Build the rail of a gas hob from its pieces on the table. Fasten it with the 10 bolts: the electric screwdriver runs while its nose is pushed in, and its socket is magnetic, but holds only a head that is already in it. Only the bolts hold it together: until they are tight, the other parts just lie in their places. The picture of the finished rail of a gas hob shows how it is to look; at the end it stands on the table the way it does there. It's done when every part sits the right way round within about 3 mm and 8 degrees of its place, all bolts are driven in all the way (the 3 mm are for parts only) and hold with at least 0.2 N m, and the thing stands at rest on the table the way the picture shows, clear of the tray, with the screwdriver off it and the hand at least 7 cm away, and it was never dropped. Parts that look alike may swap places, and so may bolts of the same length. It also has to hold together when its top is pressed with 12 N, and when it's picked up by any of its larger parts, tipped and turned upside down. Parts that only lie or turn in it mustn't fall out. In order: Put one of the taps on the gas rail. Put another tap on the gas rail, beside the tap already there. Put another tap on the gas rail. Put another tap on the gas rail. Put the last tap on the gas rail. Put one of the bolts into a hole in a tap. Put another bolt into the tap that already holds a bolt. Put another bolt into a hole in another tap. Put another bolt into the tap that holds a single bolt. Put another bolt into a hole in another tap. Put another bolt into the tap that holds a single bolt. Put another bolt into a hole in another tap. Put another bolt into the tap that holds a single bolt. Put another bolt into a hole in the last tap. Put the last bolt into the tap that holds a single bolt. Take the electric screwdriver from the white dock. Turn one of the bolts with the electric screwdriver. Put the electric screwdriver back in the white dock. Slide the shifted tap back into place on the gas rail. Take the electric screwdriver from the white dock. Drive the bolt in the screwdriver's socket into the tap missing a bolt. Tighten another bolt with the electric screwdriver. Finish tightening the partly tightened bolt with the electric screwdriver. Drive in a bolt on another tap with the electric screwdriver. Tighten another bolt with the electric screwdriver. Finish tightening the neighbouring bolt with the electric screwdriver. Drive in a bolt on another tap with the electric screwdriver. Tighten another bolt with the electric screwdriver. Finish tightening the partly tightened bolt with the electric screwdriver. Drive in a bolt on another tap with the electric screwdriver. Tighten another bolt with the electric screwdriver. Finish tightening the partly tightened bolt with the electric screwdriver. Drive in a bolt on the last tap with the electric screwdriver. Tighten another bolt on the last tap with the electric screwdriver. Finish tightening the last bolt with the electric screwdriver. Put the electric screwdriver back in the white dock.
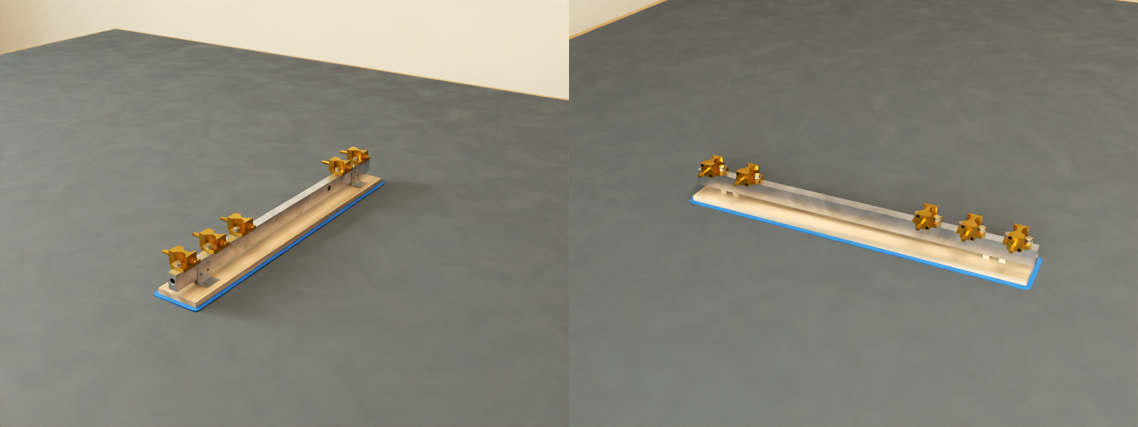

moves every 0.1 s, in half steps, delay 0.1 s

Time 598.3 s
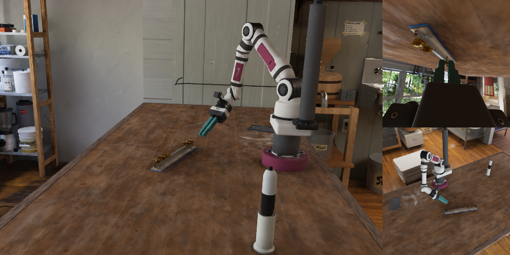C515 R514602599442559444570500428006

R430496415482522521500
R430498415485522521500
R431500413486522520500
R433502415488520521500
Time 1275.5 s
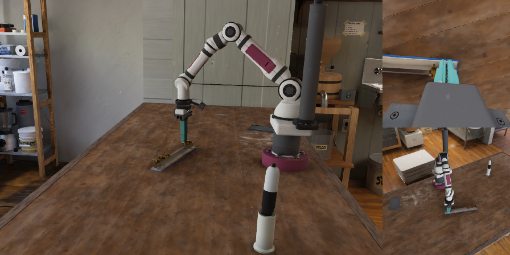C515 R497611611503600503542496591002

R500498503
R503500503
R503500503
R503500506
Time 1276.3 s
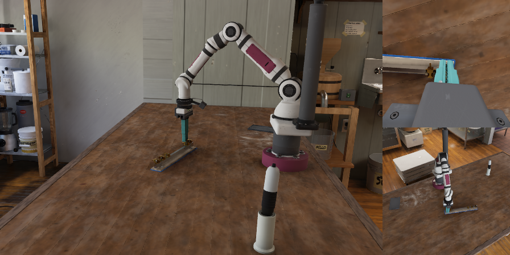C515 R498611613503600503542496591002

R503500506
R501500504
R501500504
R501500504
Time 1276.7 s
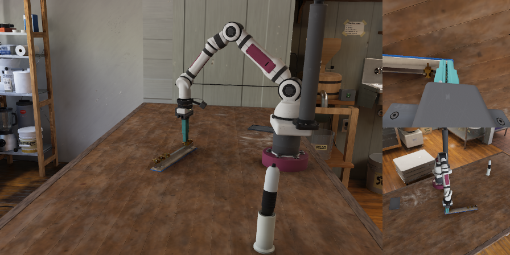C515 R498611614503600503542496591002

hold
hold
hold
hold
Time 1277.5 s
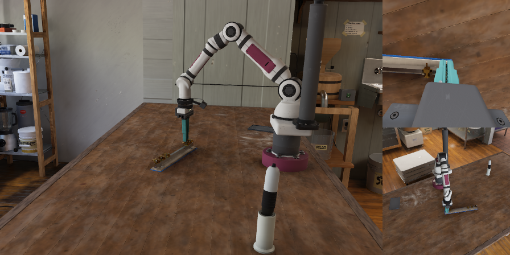C515 R498611615503600503542496591002

hold
hold
hold
hold
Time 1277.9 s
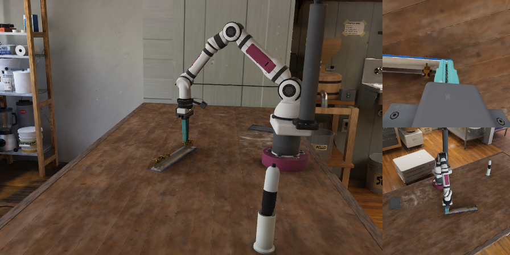C515 R498611615503600503542496591002

hold
hold
hold
hold
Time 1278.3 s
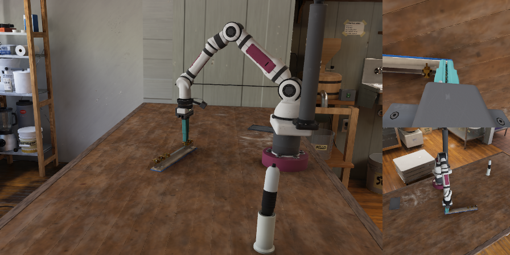C515 R498611615503600503542496591002

hold
hold
hold
hold
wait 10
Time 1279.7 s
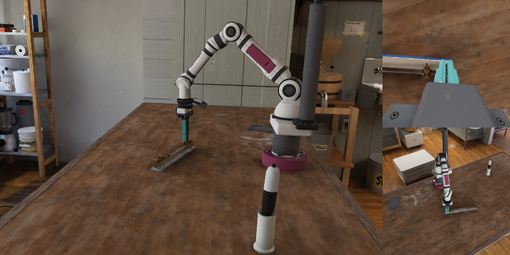C515 R498611615503600503542496591002

hold
hold
hold
hold
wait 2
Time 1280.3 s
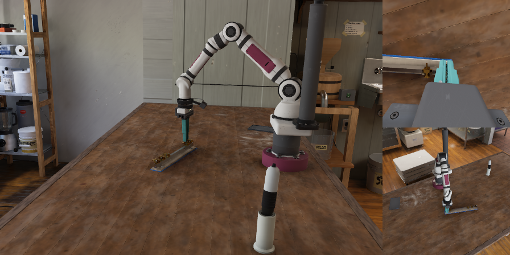C515 R498611615503600503542496591002

hold
hold
hold
hold
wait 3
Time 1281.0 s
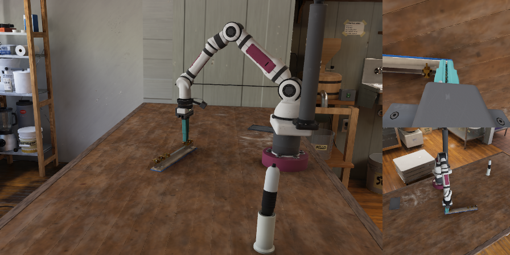C515 R498611615503600503542496591002

hold
hold
hold
hold
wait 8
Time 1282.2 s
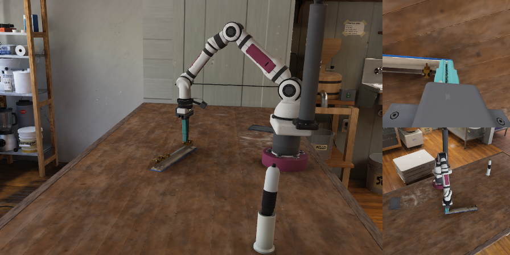C515 R498611615503600503542496591002

hold
hold
hold
hold
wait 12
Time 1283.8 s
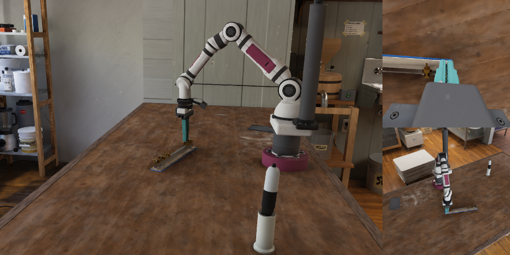C515 R498611615503600503542496591002

hold
hold
hold
hold
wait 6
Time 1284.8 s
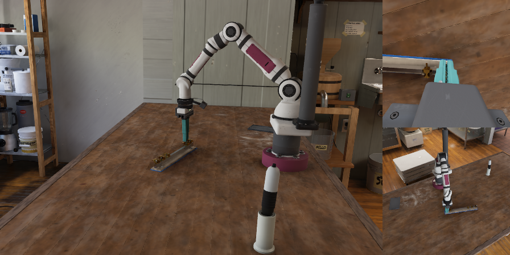C515 R498611615503600503542496591002

hold
hold
hold
hold
hold
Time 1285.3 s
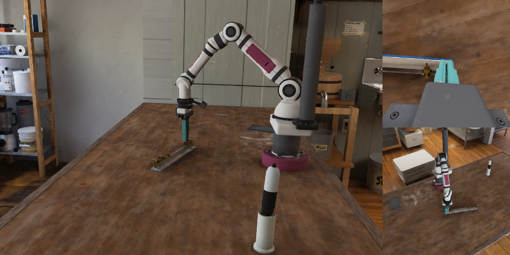C515 R498611615503600503542496591002

hold
hold
hold
hold
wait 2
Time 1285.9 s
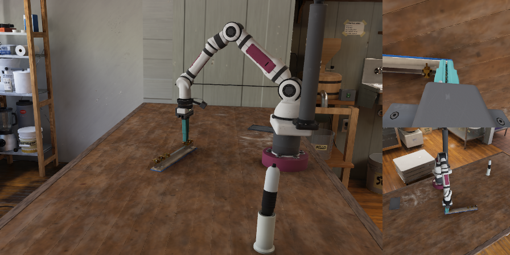C515 R498611615503600503542496591002

hold
hold
hold
hold
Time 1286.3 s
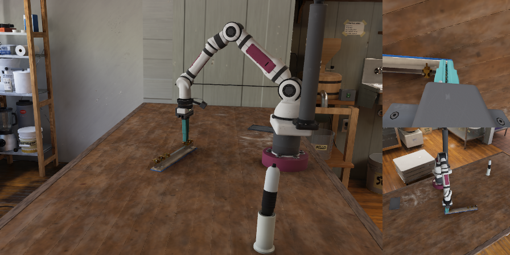C515 R498611615503600503542496591002

hold
hold
hold
hold
hold
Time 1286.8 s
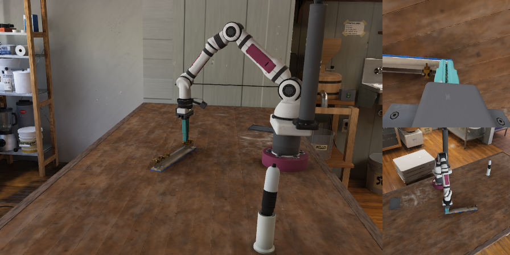C515 R498611615503600503542496591002

hold
hold
hold
hold
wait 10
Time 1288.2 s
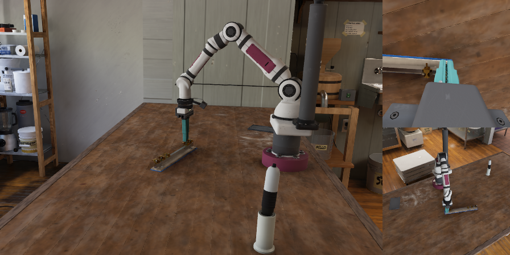C515 R498611615503600503542496591002

hold
hold
hold
hold
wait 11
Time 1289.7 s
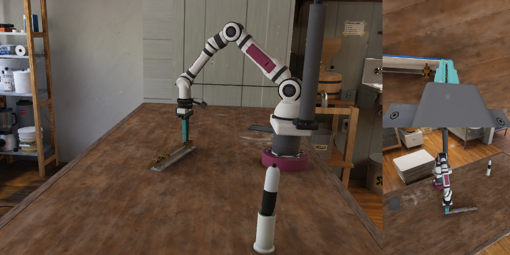C515 R498611615503600503542496591002

hold
hold
hold
R501502499499500501500
R501504499
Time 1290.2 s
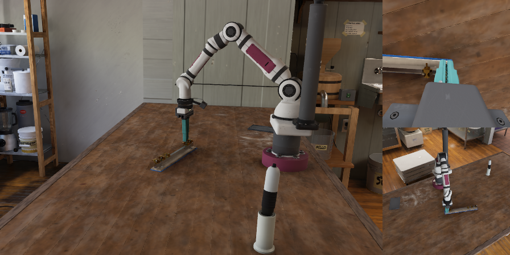C515 R498611615503600503542496591002

hold
R500502500499502499500
hold
hold
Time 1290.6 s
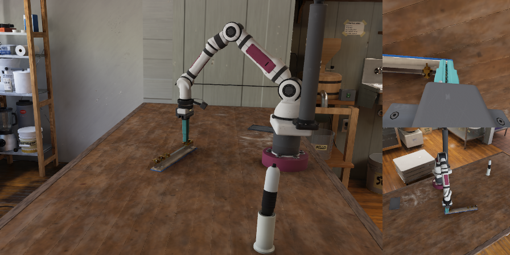C515 R498612615503600502542497591002

hold
hold
hold
hold
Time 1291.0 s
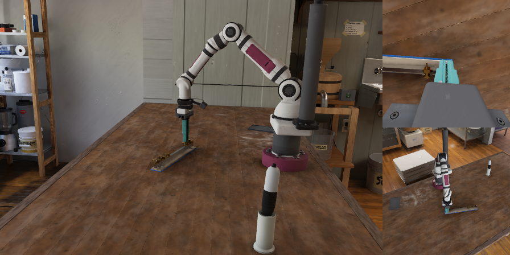C515 R498612615503600502543497590002

hold
hold
hold
hold
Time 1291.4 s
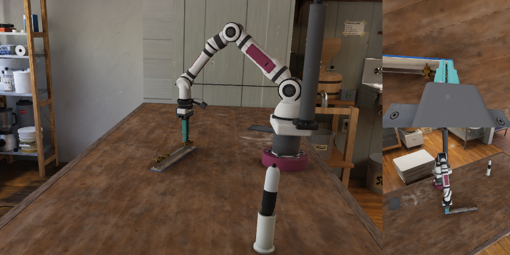C515 R498612615503600502543497590002

hold
hold
hold
hold
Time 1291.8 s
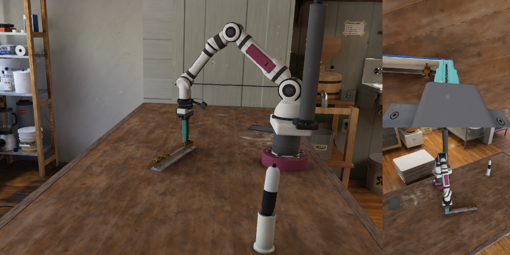C515 R498612615503600502543497590002

hold
hold
hold
hold
